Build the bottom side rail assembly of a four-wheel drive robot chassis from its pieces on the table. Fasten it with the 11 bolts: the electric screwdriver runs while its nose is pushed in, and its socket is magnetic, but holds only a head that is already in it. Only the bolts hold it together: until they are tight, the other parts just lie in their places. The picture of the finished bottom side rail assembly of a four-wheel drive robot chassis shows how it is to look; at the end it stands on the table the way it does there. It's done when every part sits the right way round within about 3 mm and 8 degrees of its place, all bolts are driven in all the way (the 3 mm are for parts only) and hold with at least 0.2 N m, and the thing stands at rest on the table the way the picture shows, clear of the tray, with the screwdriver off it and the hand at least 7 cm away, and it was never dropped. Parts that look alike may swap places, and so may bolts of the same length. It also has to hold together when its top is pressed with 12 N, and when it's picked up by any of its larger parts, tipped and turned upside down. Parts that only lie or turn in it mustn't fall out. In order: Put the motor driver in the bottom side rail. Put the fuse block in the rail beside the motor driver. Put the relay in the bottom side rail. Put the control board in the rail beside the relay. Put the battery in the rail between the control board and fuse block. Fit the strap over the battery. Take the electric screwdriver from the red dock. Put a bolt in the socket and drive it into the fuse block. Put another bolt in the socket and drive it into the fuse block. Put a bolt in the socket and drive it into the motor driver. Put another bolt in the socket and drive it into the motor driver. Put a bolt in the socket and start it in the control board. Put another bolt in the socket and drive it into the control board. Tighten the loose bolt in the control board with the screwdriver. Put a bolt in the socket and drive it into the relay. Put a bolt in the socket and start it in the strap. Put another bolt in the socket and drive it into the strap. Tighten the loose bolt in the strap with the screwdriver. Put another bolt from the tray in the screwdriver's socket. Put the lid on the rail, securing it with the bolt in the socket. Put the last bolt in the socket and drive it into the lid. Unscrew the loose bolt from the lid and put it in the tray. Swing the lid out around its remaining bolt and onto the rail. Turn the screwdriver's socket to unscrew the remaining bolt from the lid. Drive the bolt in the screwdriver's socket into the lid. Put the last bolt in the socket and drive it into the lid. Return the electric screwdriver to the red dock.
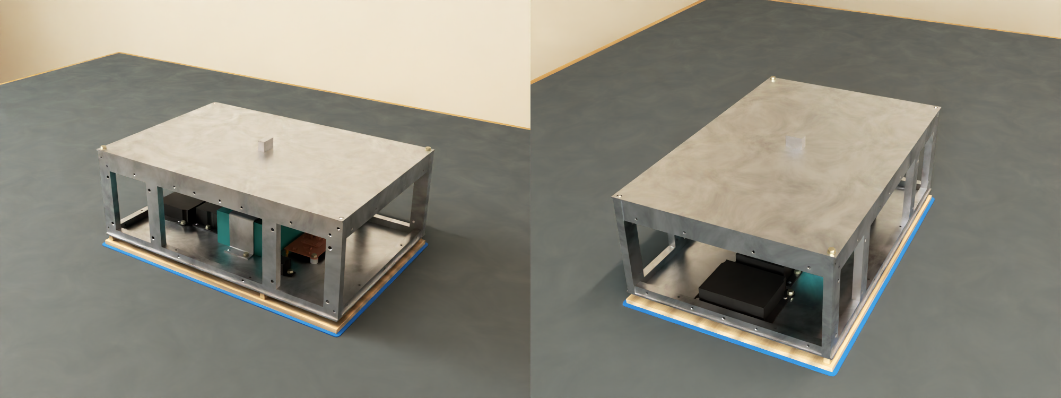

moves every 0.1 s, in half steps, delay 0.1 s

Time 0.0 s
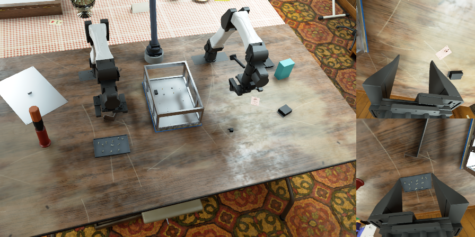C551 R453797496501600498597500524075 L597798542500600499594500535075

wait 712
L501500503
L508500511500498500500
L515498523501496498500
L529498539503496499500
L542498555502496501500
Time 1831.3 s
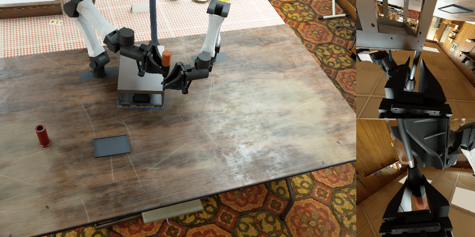C551 R510767527593500463537499593034 L511792527406495465535501406027

hold
hold
hold
hold
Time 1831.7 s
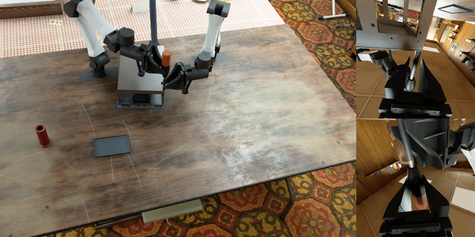C551 R510767527593500463537499593034 L511792527406495465535501406027

hold
hold
hold
hold
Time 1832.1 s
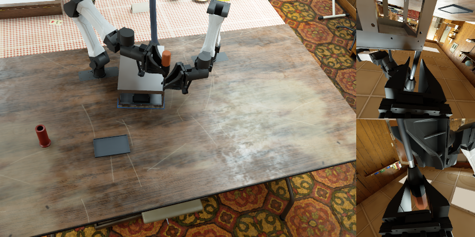C551 R510767527593500463537499593034 L511792527406495465535501406027

hold
hold
hold
hold
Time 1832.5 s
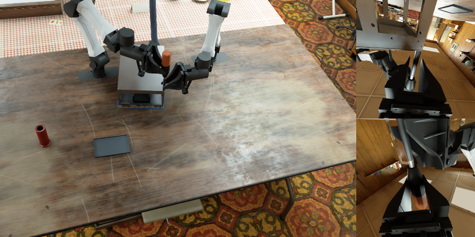C551 R510767527593500463537499593034 L511792527406495465535501406027

hold
hold
hold
hold
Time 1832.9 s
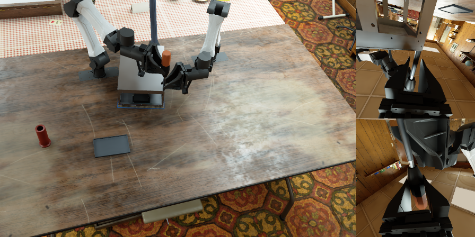C551 R510767527593500463537499593034 L511792527406495465535501406027

hold
hold
hold
hold
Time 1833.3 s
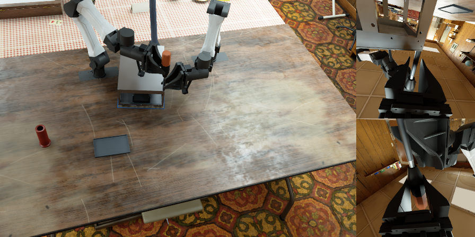C551 R510767527593500463537499593034 L511792527406495465535501406027

hold
hold
hold
hold
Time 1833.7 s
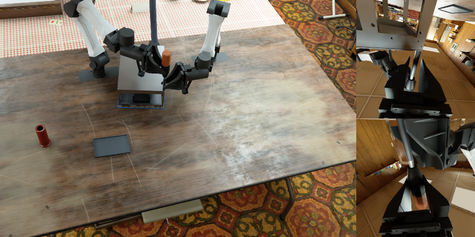C551 R510767527593500463537499593034 L511792527406495465535501406027

hold
hold
hold
hold
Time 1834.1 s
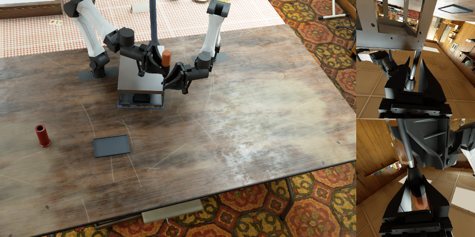C551 R510767527593500463537499593034 L511792527406495465535501406027

hold
hold
hold
hold
